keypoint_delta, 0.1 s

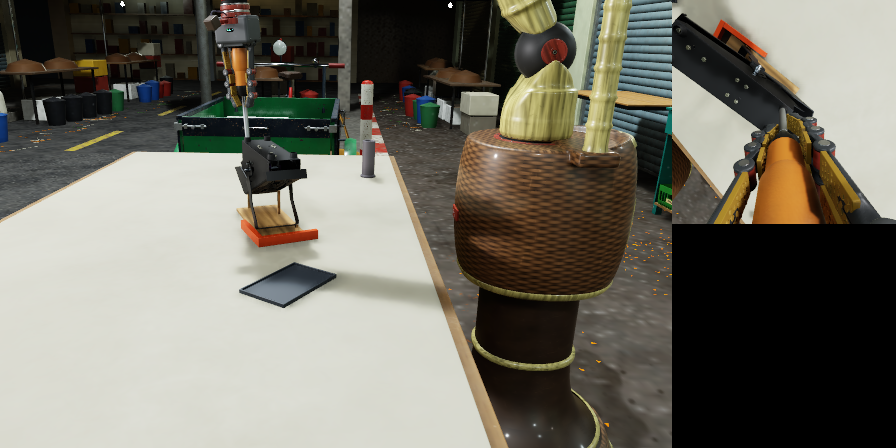R -208 129 1285, 6 100 0, -89 6 45, 25. Base. Camera 400, 0 31 95, 100 -1 0

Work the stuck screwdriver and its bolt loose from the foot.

R499497502485501504519500487 B500500500
